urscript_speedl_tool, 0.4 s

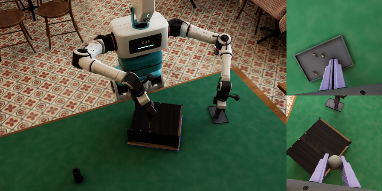R 27 1092 983, 38 91 15, 37 0 -93, 33. L 444 1385 1179, -3 100 0, -14 0 -99, 2. Base. Camera 2160, -1 71 70, 100 2 0

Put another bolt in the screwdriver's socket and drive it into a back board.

speedl(in_tool([0.000, 0.000, 0.000, 0.00, 0.00, 0.00]), a=5) # right
rq_move(253) # right
speedl(in_tool([-0.034, 0.011, -0.120, -0.09, -0.24, 0.55]), a=5) # left
rq_move(255) # left
set_base([0.000, 0.000, 0.000])
